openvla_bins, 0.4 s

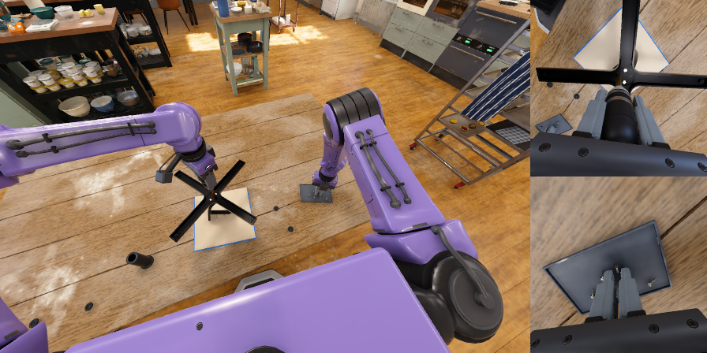R 252 73 832, -2 61 79, 97 20 -14, 10. L -173 11 526, -1 55 83, -77 -53 35, 35. Base. Camera 751, 0 -56 -83

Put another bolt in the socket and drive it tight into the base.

128 131 132 128 128 128 27 128 128 128 128 128 128 67 128 128 128
